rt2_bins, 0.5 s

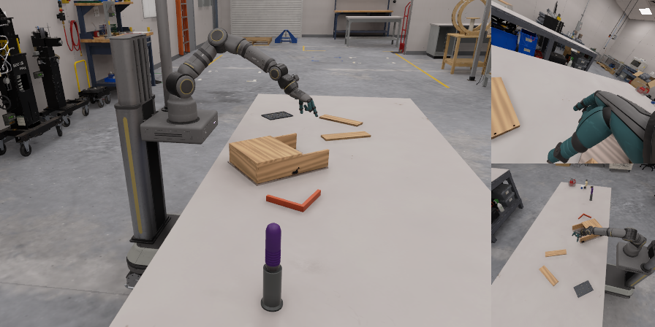R 622 14 147, 27 20 -94, 73 -68 7, 52, tips 13 -5 105, 12 83 106, 5 37 62. Base. Camera 652 -1613 607, -17 90 -40, 98 18 -1

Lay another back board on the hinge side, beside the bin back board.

0 148 170 84 149 119 69 90 128 128 128 128 128 128 128 128 128 128 128 128
